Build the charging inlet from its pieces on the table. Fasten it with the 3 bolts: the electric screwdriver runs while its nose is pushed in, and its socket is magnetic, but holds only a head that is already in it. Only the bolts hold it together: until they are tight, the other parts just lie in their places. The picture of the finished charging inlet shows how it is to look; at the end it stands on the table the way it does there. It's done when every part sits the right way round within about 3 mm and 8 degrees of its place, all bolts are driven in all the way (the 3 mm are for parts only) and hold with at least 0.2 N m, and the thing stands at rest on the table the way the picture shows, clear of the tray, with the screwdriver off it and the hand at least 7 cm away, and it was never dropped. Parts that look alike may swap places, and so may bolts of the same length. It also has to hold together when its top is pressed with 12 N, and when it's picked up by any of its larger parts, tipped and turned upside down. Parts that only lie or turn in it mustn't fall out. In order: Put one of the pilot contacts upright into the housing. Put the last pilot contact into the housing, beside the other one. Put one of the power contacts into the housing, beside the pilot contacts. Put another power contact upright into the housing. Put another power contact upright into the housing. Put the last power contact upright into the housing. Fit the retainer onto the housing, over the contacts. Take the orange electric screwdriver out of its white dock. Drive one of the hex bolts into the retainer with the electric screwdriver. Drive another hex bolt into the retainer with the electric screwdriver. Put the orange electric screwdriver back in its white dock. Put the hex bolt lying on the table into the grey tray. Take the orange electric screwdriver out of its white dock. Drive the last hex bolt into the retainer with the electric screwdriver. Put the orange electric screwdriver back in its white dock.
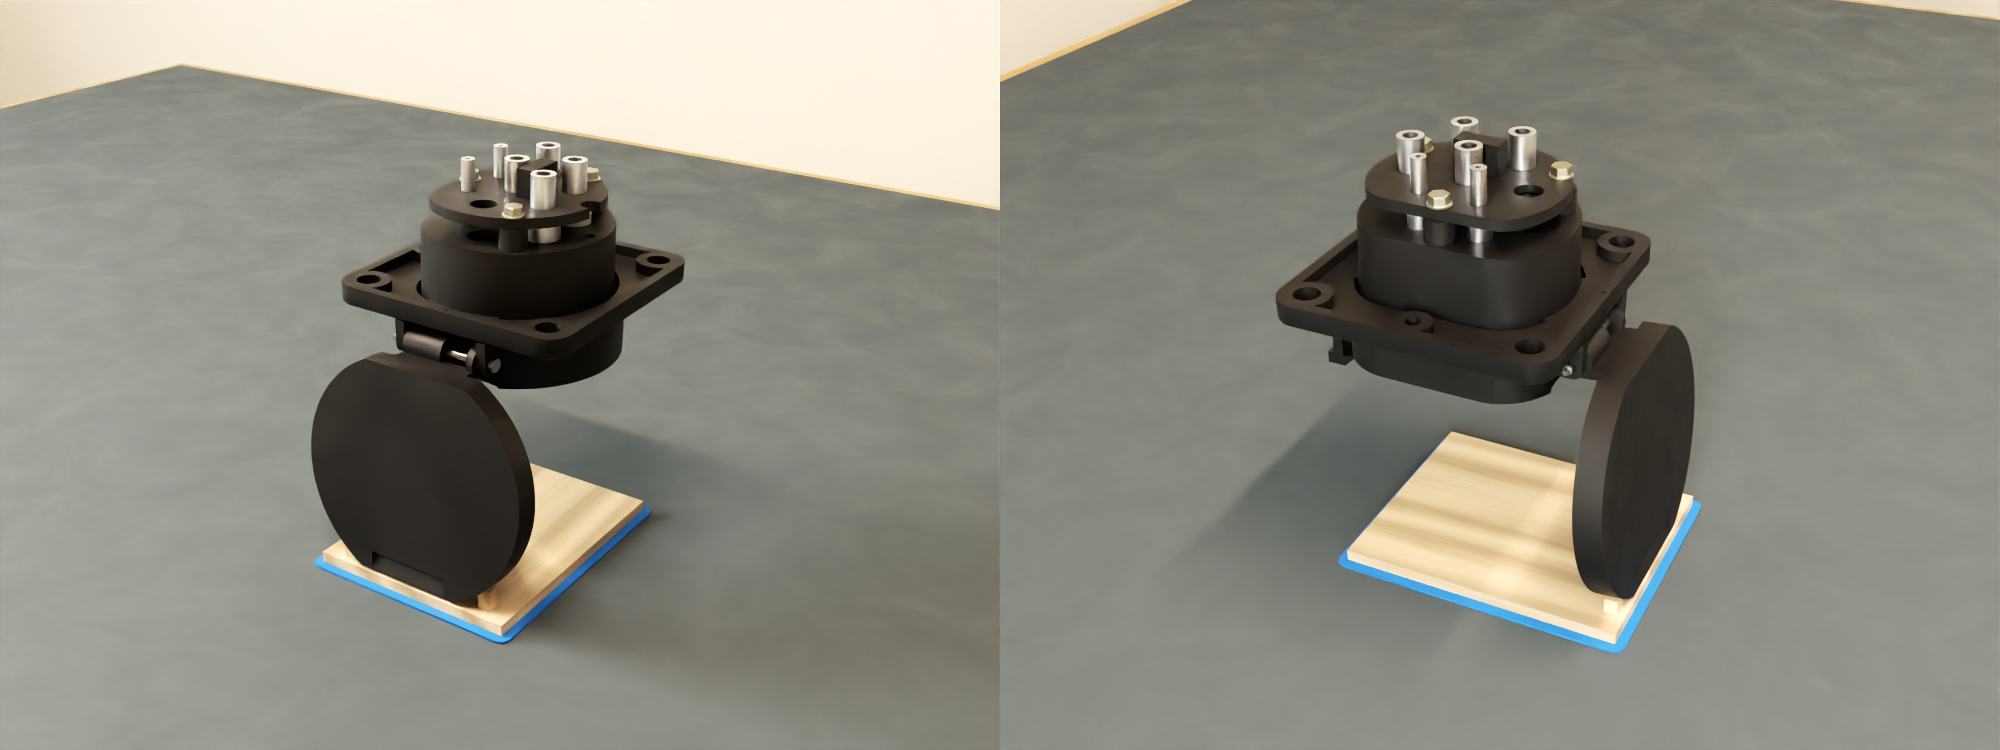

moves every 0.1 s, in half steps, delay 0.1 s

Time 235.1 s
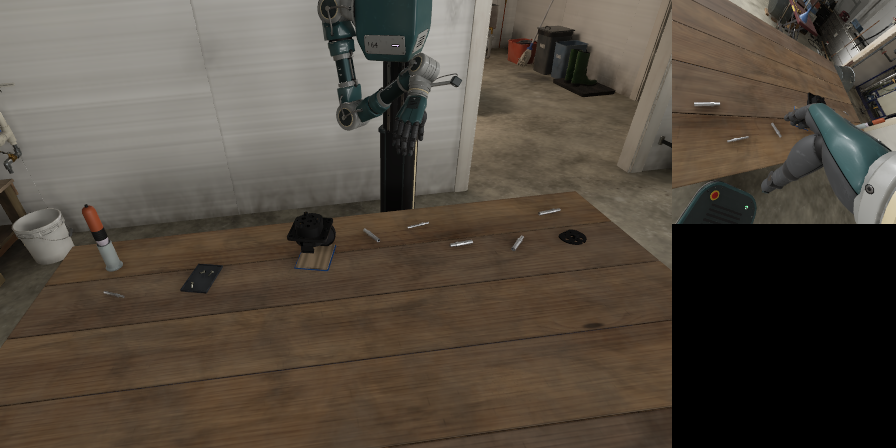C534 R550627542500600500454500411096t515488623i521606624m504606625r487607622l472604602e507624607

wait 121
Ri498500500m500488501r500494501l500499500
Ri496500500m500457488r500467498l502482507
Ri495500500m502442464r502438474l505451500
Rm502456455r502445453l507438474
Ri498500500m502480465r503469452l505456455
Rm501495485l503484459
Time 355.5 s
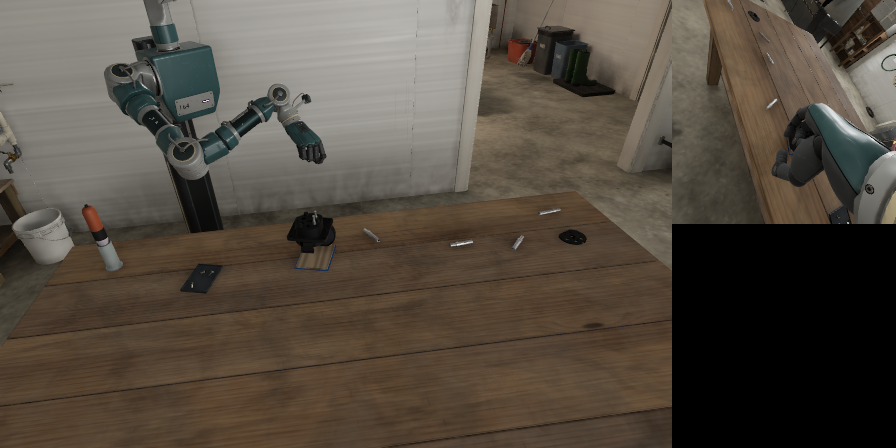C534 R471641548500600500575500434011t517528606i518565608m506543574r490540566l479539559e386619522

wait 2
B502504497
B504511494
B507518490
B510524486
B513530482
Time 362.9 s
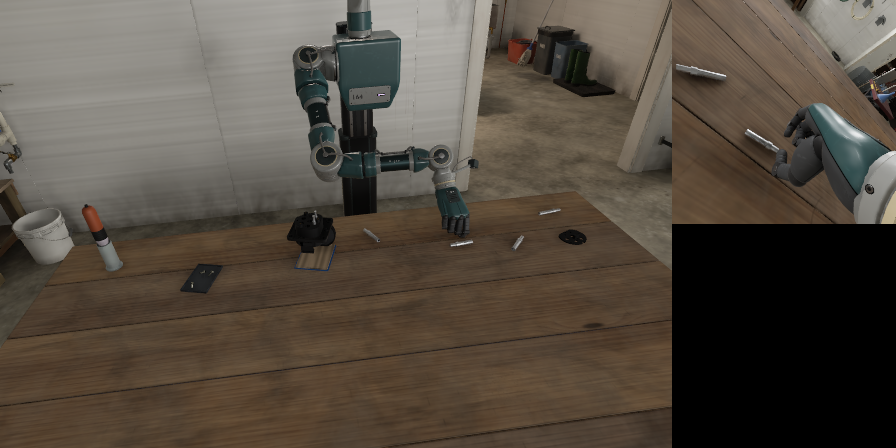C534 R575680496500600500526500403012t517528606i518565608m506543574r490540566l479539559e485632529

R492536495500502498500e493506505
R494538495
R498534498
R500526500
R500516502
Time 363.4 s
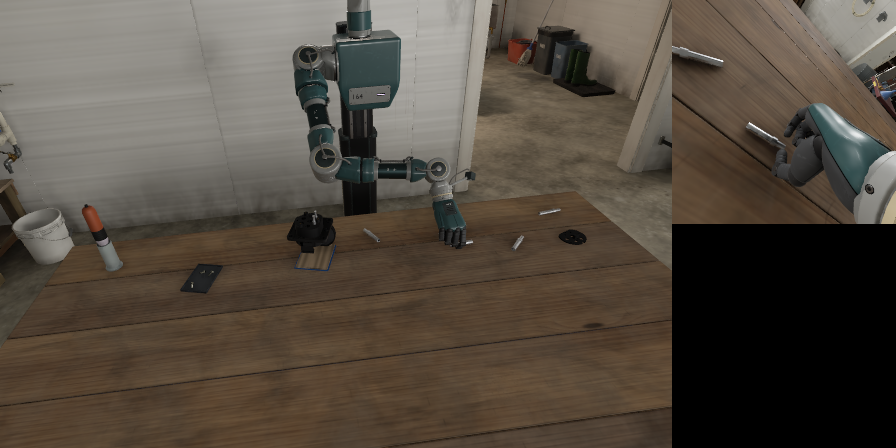C534 R573689495500600500525500403012t517528606i518565608m506543574r490540566l479539559e484634531

R500510502
R500506502
hold
hold
R502500502
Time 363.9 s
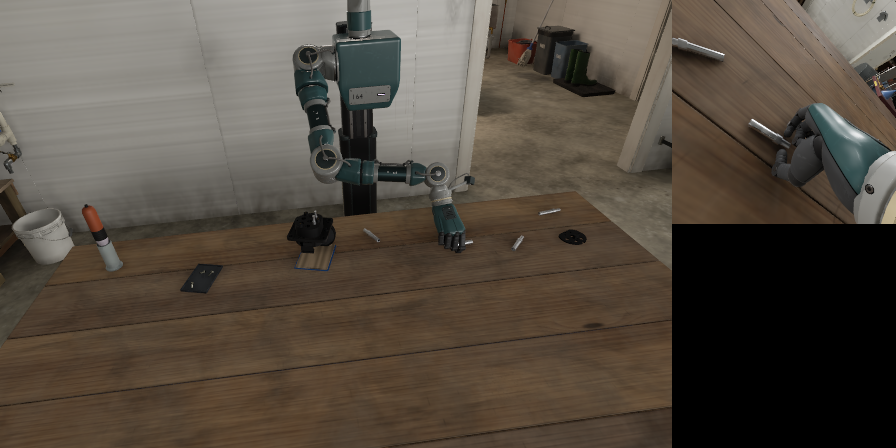C534 R573691495500600500525500403012t517528606i518565608m506543574r490540566l479539559e484635532

hold
hold
R500502502
R500504502
R500504502
R500504502t501502500i500498500
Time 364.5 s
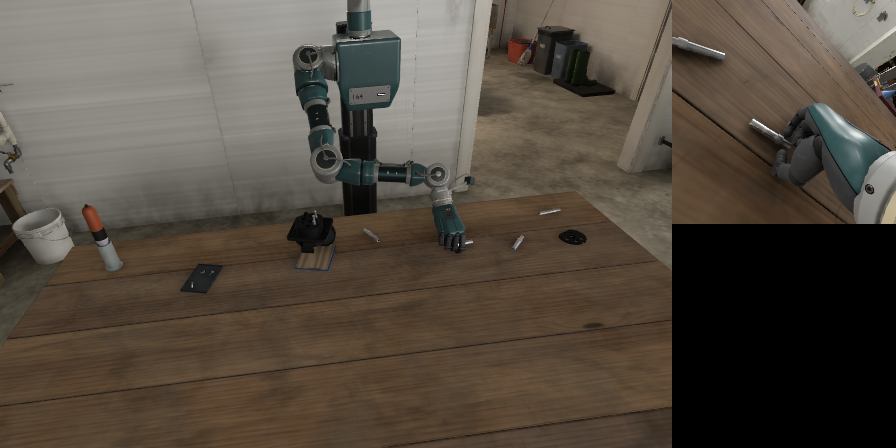C534 R573692495501600500525500403011t517528606i518565607m506543574r490540566l479539559e484635532

R500506502t501505501i500496501
hold
Rt500504500i500496501
R500506504i500495500
Rt500502500
Rt500502500i501495500
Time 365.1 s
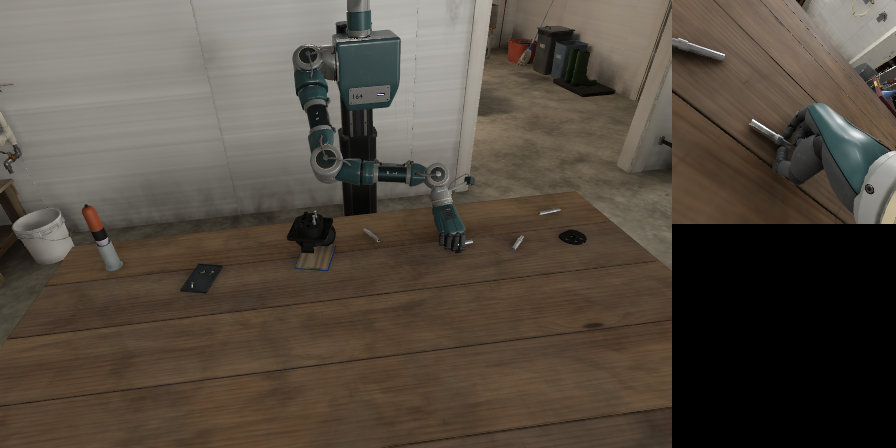C534 R574691494501600500525500403004t517533606i518561608m506543574r490540566l479539559e485635532

R499504506t500502500
Rt500503500i500495500
Ri500495500
Rt500499500i499500500
Rt500500499i500498499m500500499
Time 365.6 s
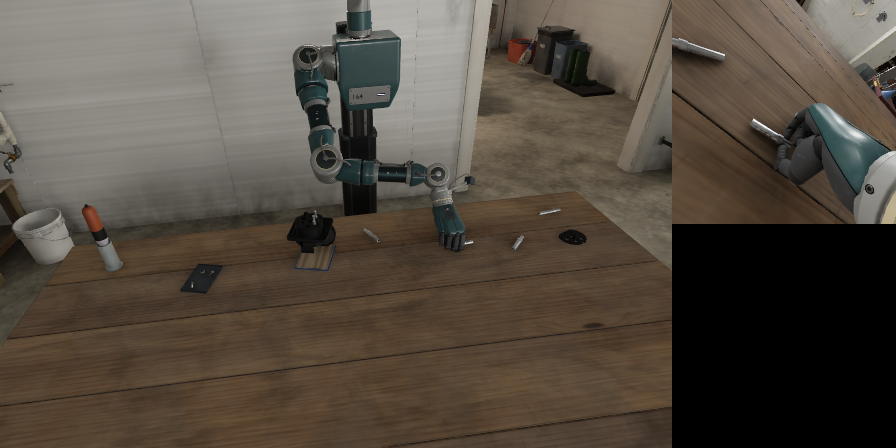C534 R574691494501600500525500403000t517535607i518558608m506543574r490540566l479539559e485635532

Rt501503497i501496497m500500497r500500497l500500498
Rt501505497i501494497e512560565
R500502502t501503498i501496498m500500497r500500497l501500497
R500496502t500503499i500497499m500500497r500500497e506516519
R504488498t500502499i500498500m500500497l501501498
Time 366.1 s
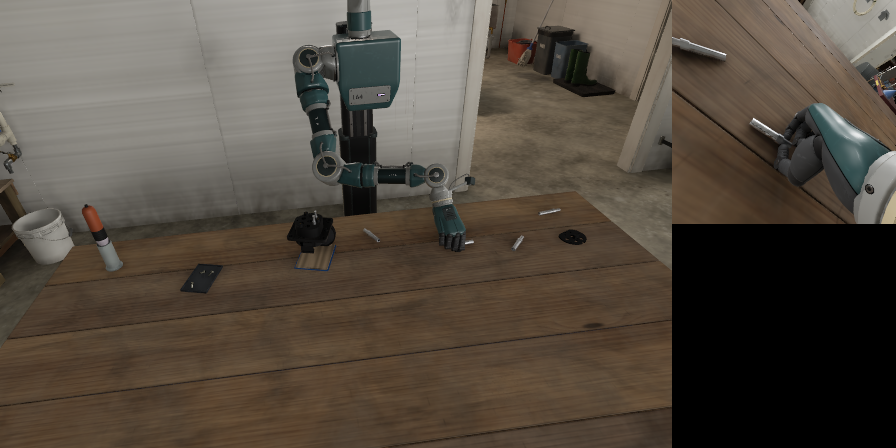C534 R574692495500600500525500403000t518535605i519556606m506543571r490540562l479539557e486642540

R504480500t500502500i500498500m500500497r500500497l500500498e502482480
R506474503m500500497r500501498l500500498
R508470503m500501498l500501498e504478478
R512472505t500502499i500498499l500501499
R510476503m500500501l500501500e508478479
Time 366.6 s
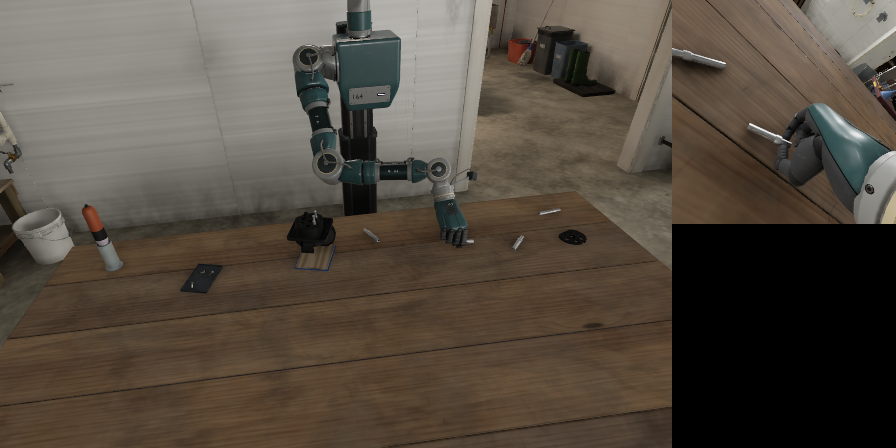C534 R575686495500600500525500403000t518535606i519557608m506544566r490541559l479540554e487637535

R510482505l500500501
R508486503r500500501e504480482
R506492505t500501499i500499499m500500501
hold
Rt500502499i500498499
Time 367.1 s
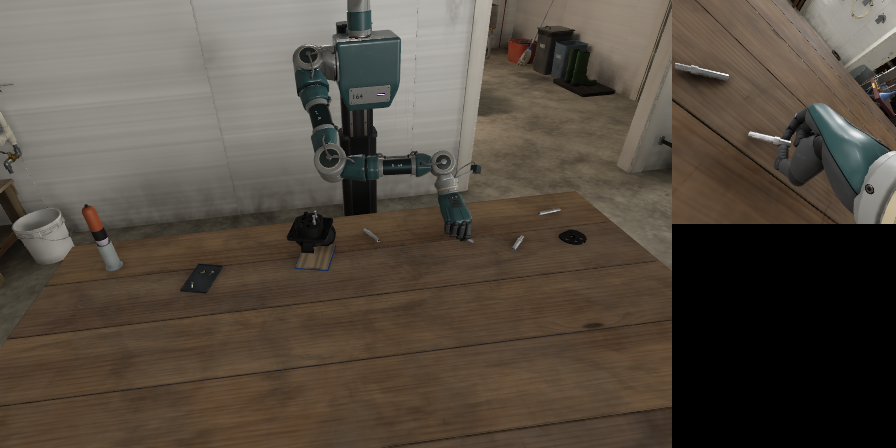C534 R577682495500600500525500403000t517535606i518557607m506544567r490541560l478540554e488634532

hold
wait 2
Rl500500501
Rt500502500
Rm500500501
hold
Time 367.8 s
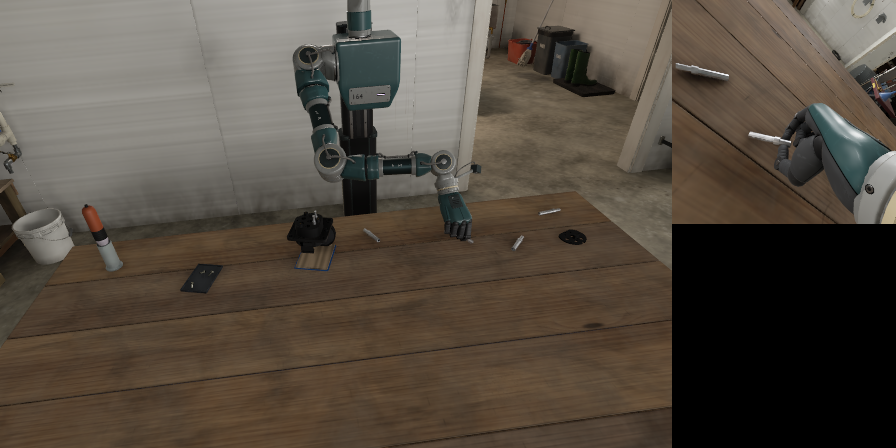C534 R577682495500600500525500403000t517535606i518557608m506544568r490541560l478540555e488634532

hold
hold
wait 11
R500494502500500504500t501504498i501495498m500500499
R502488502499500508500t501506497i501494497m500500497r500501498l501500498e512482485
R502476502497500514500r500501497l501501498e519466474
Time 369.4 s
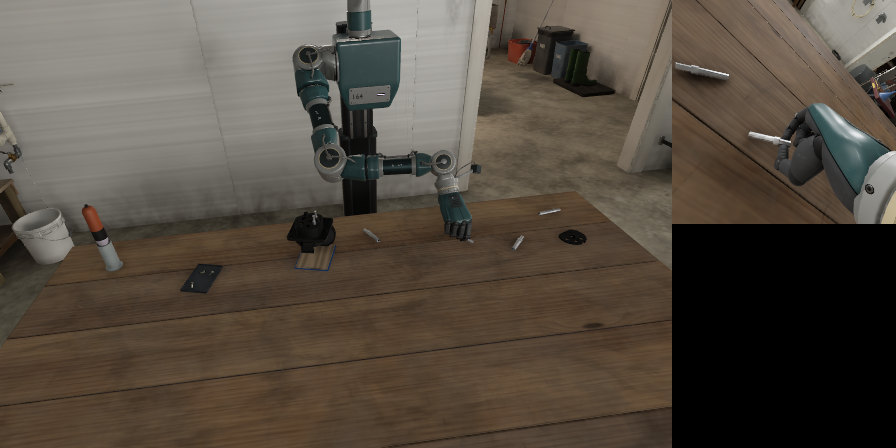C534 R577682496498600500525501403000t517535606i519556607m506544568r490541560l478540555e489633531

R502464502494500520500t501506497m500500497e527452469
R500446502494500523500m500501498r500501498l500501498e534438465
R498430500495500526500m500501498r500501498
R498416500498500522500m500501498l500500498e533438471
R496406502500502518500l500500499e523426466
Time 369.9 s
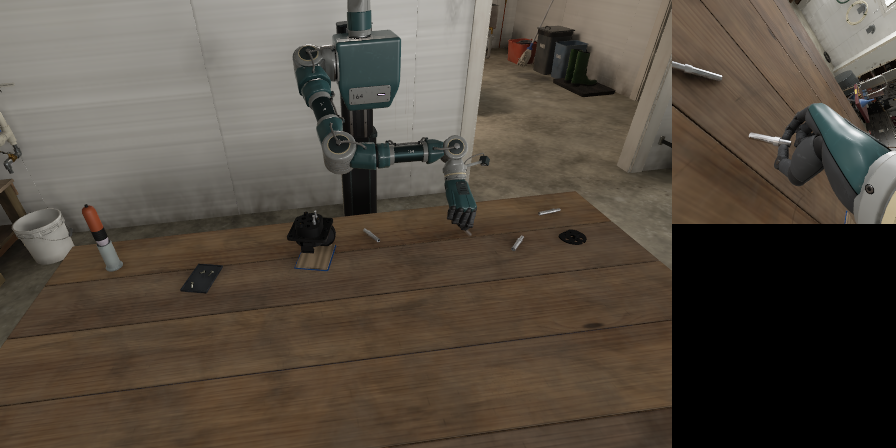C534 R576669495480598496525501403000t517536606i519556607m506545564r490543557l478542552e496618523

R492398499501502512500e514410461
R492390497501500508500e508394461
R488392495503500506500e502384464
R484398494505502507500i501494497e497392474
R471416487505504507500e486408481
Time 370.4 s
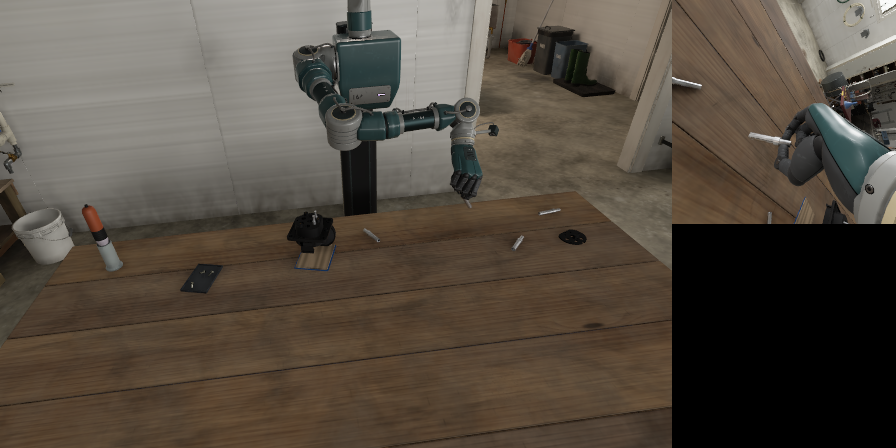C534 R573642494471596497524504403000t518536606i519556607m506545563r490543556l478542551e498591513

R454434479505504509500e472426483
R435458469505506511500e455438484
R421476464507506511500
R413488461507506511500e437478488
R409494461507508511500
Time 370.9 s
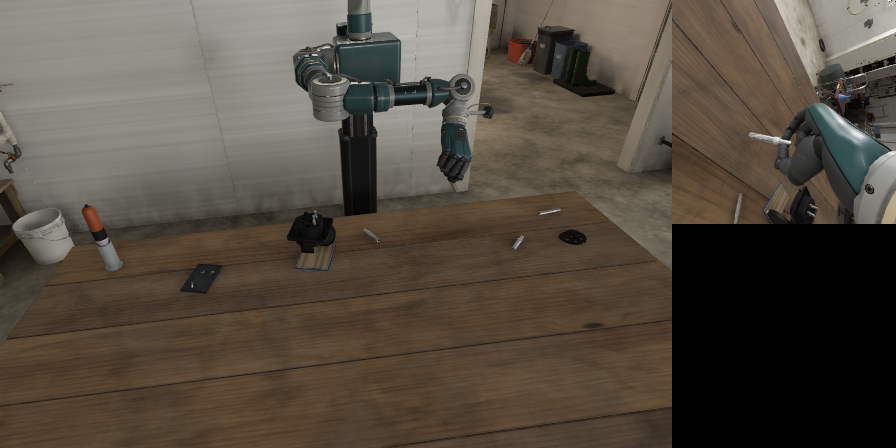C534 R558629487463593503518511402000t518536606i519556607m506545563r490543556l478542551e485578509

R407498463507508513500
R409498463509506513500
R409496461509506513500
R411498461509506513500e446490501
R411500461511506515500
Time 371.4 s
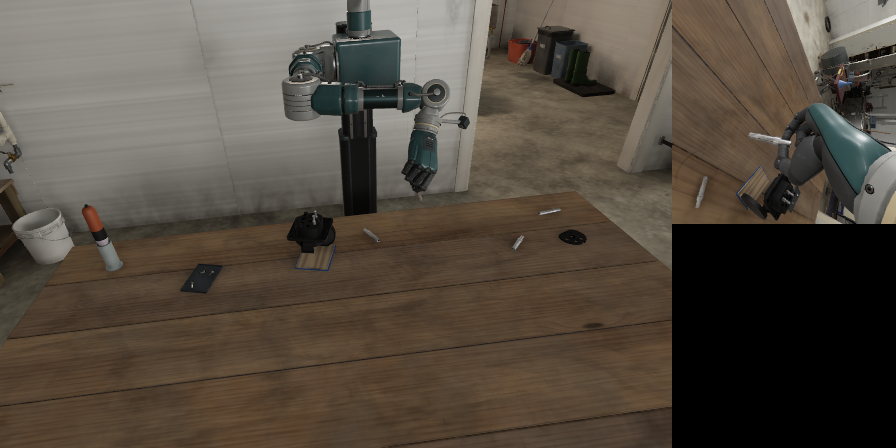C534 R533628476454588512511520403000t518536606i519556607m506545563r490543556l478542551e469576509

R414502457511504515500
R414504457511504513500
R412500459509504513500
R411498463511504513500
R411496461511504513500e469490507
